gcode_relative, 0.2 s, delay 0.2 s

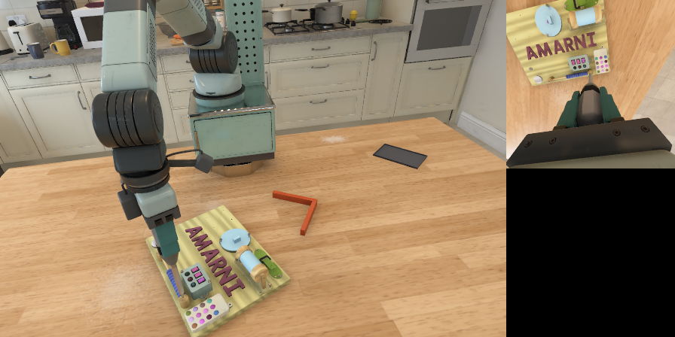R 548 -153 197, 1 -1 -100, 91 42 0, 34. Camera 945 -31 575, -84 8 -54, 13 99 -7

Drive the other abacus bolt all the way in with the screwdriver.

G91 G1 X-1.1 Y0.2 Z-1.3 A0.0 B0.0 C0.0 S0.5
